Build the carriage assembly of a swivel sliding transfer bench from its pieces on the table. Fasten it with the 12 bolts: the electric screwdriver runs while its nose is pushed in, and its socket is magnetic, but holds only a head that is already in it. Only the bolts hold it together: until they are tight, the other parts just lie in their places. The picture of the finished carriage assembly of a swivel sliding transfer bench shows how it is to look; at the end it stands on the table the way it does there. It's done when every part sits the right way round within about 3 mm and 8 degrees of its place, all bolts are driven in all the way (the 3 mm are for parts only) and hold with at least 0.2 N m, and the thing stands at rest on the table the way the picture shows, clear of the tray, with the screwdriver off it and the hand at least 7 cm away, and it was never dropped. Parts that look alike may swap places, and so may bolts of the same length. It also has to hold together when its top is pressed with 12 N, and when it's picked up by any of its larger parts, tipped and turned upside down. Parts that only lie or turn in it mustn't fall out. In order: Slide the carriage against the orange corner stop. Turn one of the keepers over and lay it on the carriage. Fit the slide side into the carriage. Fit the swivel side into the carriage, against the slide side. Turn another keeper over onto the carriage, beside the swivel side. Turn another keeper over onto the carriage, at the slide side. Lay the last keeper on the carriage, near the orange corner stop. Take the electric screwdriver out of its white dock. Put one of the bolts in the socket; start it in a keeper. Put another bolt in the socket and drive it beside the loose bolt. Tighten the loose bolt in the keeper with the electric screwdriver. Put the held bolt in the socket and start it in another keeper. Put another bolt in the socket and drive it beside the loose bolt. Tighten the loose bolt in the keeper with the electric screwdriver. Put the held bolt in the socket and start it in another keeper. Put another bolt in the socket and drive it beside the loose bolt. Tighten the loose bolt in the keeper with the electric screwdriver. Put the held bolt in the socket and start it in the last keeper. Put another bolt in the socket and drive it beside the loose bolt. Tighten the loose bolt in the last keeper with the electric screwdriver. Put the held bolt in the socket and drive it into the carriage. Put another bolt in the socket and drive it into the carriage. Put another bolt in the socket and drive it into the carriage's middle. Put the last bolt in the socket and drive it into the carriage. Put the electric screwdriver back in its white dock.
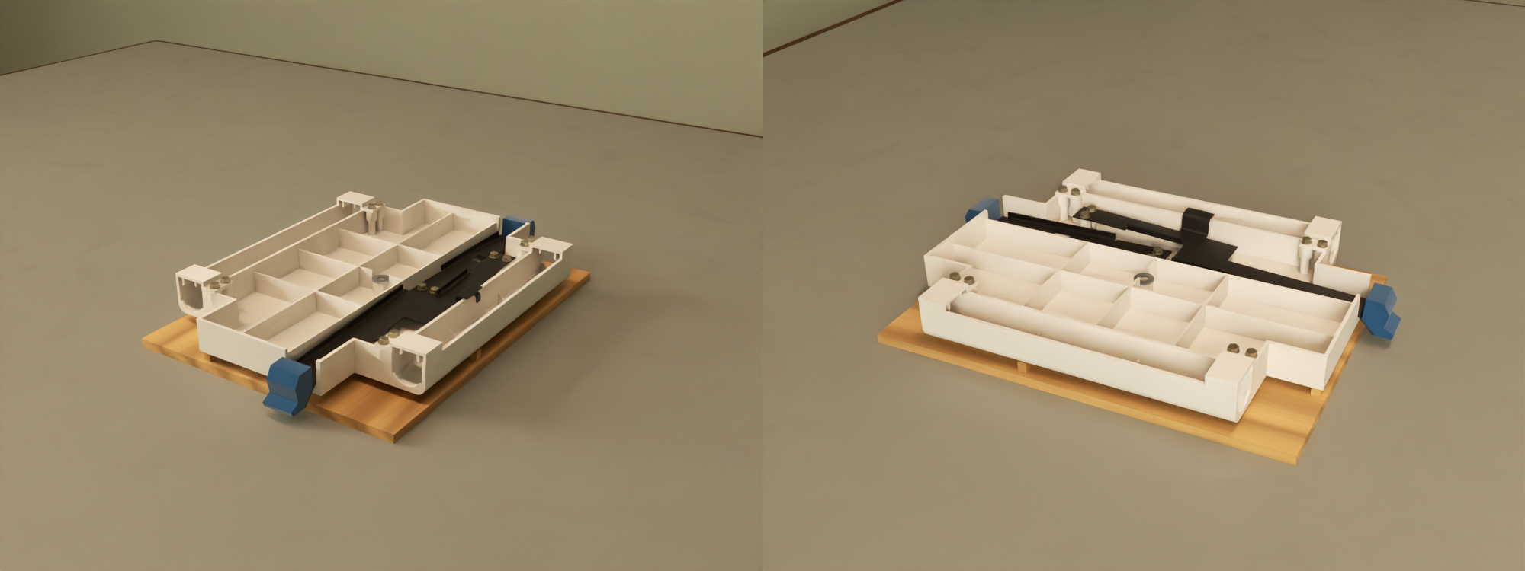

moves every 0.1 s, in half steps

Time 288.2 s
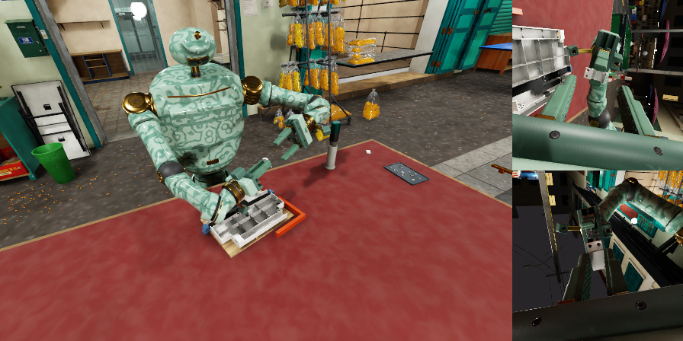C534 R503597402567483572435535568017e417616414 L515593409436534432459409492047e566590516

R490536527444500511500 L573490567537502460500
R489538529438498513500 L581494569546500452497
R488538528435496515500 L588492569551500448495
R485536527435492515500 L590490573551500448500
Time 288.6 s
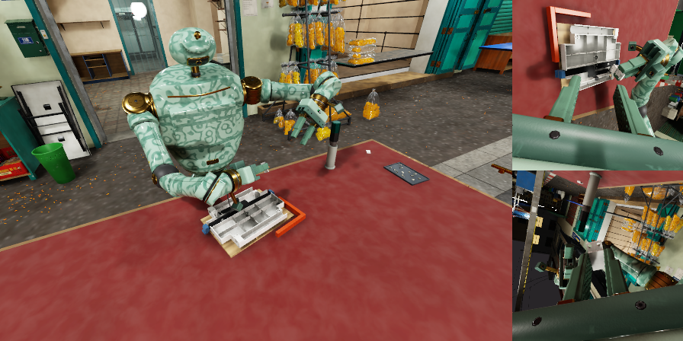C534 R501606409566524572430555546017e413617413 L533591424454573449433434467042e568577519

R485534527435488515500 L590486573551498448497
R485534527437484515500 L594484571550496450500
R484534528439480519500 L595484570546490455500
R482534524440478521500 L594488568537480465500
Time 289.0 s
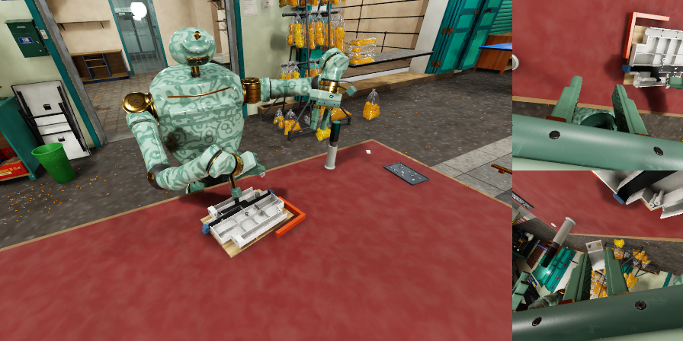C534 R497615414553563557420560508017e411614410 L553589440485597479419476447039e568568515

R481534523441474522500 L590492568526468478500
R481534523442470524500 L586494566517456490500
R482530522446470526500e525466490 L582498562510450497503
R484530521450468529500 L583500561504446500500
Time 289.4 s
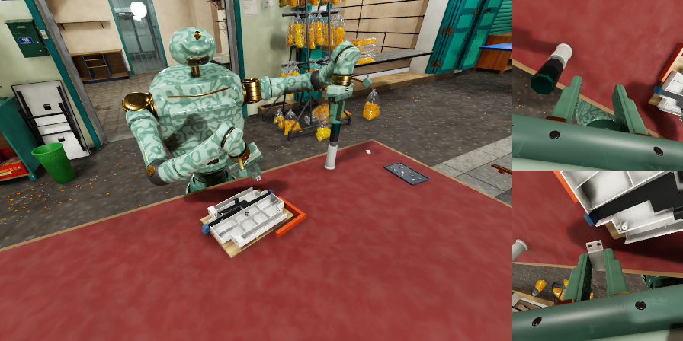C534 R493624419529590531414539467017e414608407 L572588454498600491437492422043e567565523

R484530521452468530500 L585498564504444502496
R482530517459470528500 L582496566502442503500
R481532515467474526500 L577496566502442503500
R486532512477482520500e517478502 L578498564502442503500
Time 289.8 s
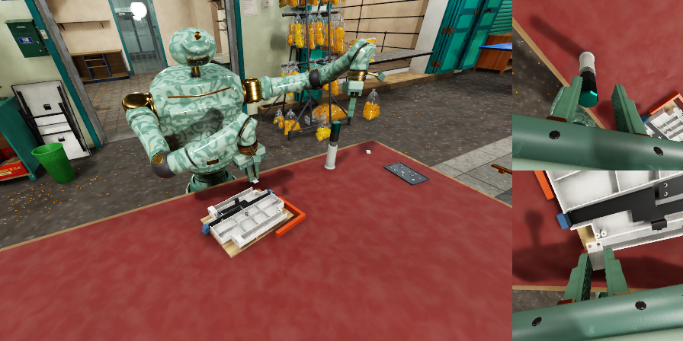C534 R489631422504600504420506440017e420600406 L590588468498600492476492403039e566566532

R492530507486490512500 L579508561501442502500
R495524503e501500502 L572524560503442501500
R498516504 L561542555504442502500
L555558544502442503500
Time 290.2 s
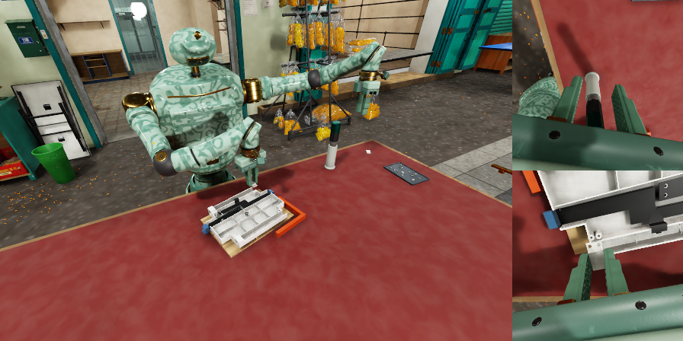C534 R488636423499600498423498437017e421599407 L606593481499600493520493402039e565567536

L552572539501442502500
R500498500500498500500 L549580537503442501500
L544582537501444502500
L544584540501444502500
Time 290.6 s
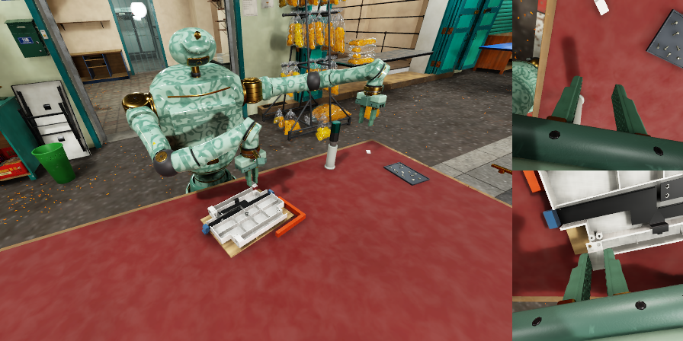C534 R488636423499600498423498436017e421599407 L617610489499600493560495420039e564570540

L546582540501444502500
R498500501 L545582534501444502500
L545582530501444502500
L539570528501450502500
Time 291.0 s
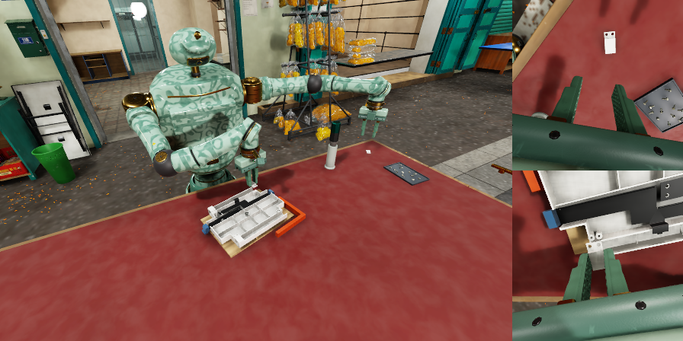C534 R488637423499600498423498436017e421599407 L627628498498600494588498452039e565572537

L533554525501460502500
L522538518502474499500
L512522509501484497500
L505510504
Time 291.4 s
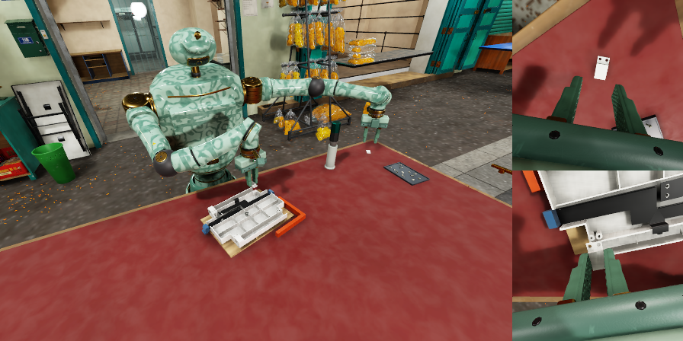C534 R488637423499600498423498436017e421599407 L633638502499600494596499473039e566575533

hold
hold
hold
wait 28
R500502500
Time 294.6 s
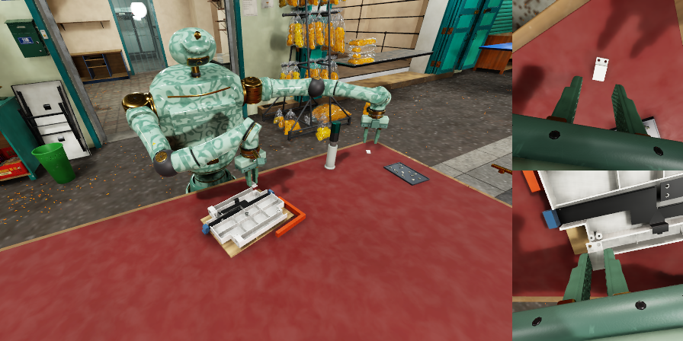C534 R488637423499600498423498436017e421599407 L633638502500600494596499474039e566575533

R499506498
R499512498
R499516498
R500516500
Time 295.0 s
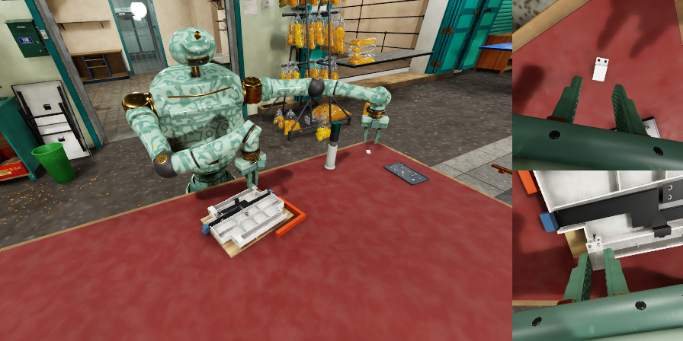C534 R488639422499600498423498436017e421601408 L633638502500600494596499474039e566575533

R498514501
R498510501
R500506500
hold
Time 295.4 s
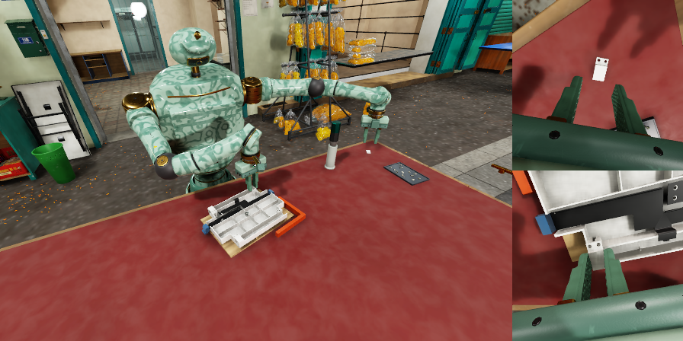C534 R488642422499600498423498436017e421603408 L633638502500600494596499474039e566575533

hold
R498498501
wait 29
R498502501
R499504503
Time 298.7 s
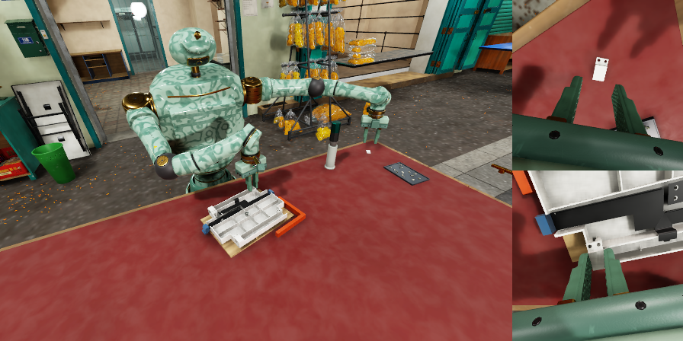C534 R488642422499600498423498436017e420604408 L633638502500600494596499474039e566575533

hold
R500500500
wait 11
R498500501
hold
hold
hold
hold
hold
hold
hold
hold
hold
R498500501500500500515
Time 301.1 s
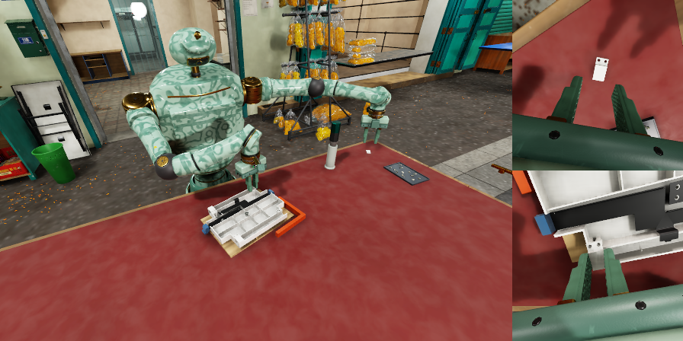C534 R488642422499600498423498436017e420604409 L633638502500600494596499474039e566575533

R498500501500500500508
hold
hold
R500496500
